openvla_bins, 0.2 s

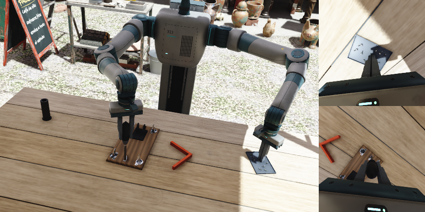R -145 127 1291, -8 83 55, -95 10 -28, 33. L 492 254 1453, -4 82 57, -65 -46 61, 2. Base. Camera 982, 8 -84 -54

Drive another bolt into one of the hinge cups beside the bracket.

128 126 127 128 128 128 45 128 128 128 128 128 128 0 128 128 128
